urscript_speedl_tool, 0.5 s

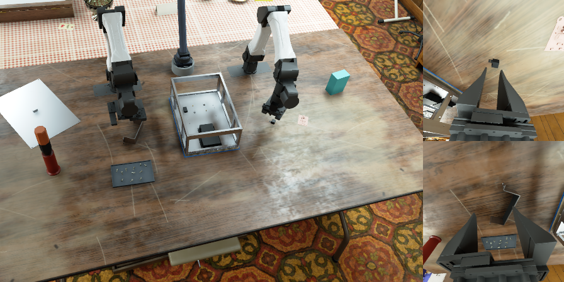R -213 1227 1091, 0 100 1, 96 0 28, 75. L 374 1265 1174, -8 99 -12, 88 1 -48, 28. Camera 2071, 7 78 63, 100 -9 0

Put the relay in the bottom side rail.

speedl(in_tool([0.000, 0.000, 0.000, 0.00, 0.00, 0.00]), a=5) # right
rq_move(0) # right
speedl(in_tool([0.008, 0.008, 0.020, -0.03, 0.07, -0.01]), a=5) # left
rq_move(161) # left
